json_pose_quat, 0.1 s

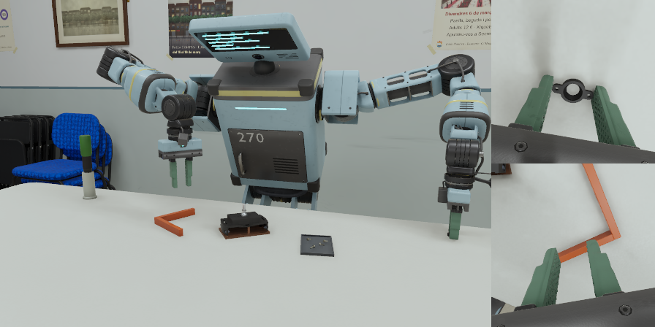R 448 -147 122, 0 0 -100, 72 -69 0, 29. L 307 567 14, -1 0 -100, 99 -11 -1, 41. Base. Camera 1408 363 397, -93 -31 -20, -32 95 0
{"right": {"position": [0.448, -0.147, 0.122], "rotation": [0.001, -0.919, -0.394, -0.002], "gripper": 0.029}, "left": {"position": [0.307, 0.567, 0.014], "rotation": [0.003, -0.743, -0.669, 0.000], "gripper": 0.041}, "base": [0.000, 0.000, 0.000]}

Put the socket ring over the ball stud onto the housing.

{"right": {"position": [0.449, -0.140, 0.126], "rotation": [0.027, -0.917, -0.398, -0.004], "gripper": 0.042}, "left": {"position": [0.307, 0.566, 0.021], "gripper": 0.026}}
